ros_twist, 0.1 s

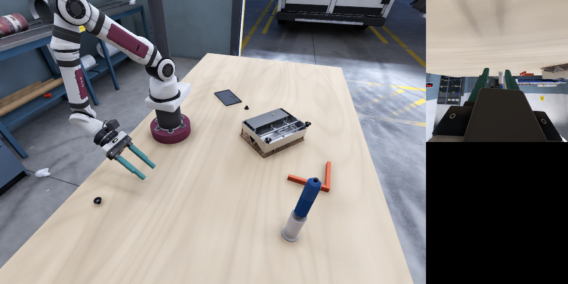R 70 -294 86, 80 -10 -59, 18 98 8, 36. Camera 400 -648 591, -23 71 -66, 95 30 0

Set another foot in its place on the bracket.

twist: {linear: {x: -0.190, y: -0.144, z: -0.029}, angular: {x: -0.05, y: 0.25, z: -0.45}}
gripper: {position: 0.036}
